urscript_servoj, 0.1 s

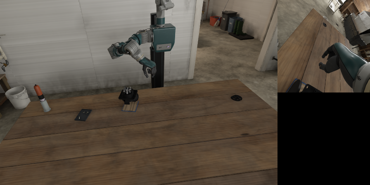R joints 82 48 -61 78 106 -85 -50, 595 -191 219, 6 -1 -100, 19 98 0, 9, tips 16 29 123, 16 63 124, 7 43 71, -10 41 63, -21 39 57. Torso joints 588. Base. Camera 1582 -343 761, -83 6 -56, 11 99 -6
servoj([1.4344, 0.8445, -1.0715, 1.3677, 1.8496, -1.4784, -0.8698])
rq_move(231)
set_thumb([0.016, 0.029, 0.123])
set_index([0.016, 0.063, 0.124])
set_middle([0.007, 0.043, 0.071])
set_ring([-0.010, 0.041, 0.063])
set_little([-0.021, 0.039, 0.057])
set_torso([0.588])
set_base([0.000, 0.000, 0.0000])

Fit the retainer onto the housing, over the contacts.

servoj([1.4359, 0.8161, -1.0742, 1.3578, 1.8609, -1.4864, -0.8035])
rq_move(229)
set_thumb([0.015, 0.024, 0.124])
set_index([0.014, 0.069, 0.125])
set_middle([0.007, 0.043, 0.074])
set_ring([-0.010, 0.041, 0.066])
set_little([-0.021, 0.039, 0.059])
set_base([0.000, 0.000, 0.0001])
